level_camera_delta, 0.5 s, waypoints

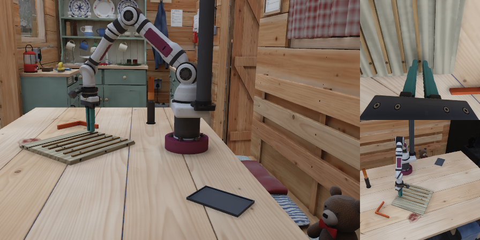R -367 347 1342, 0 100 0, -73 0 68, 12. Camera 1149, 1 22 98, 100 -2 0

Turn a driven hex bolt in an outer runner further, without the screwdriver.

R500507499500501500498
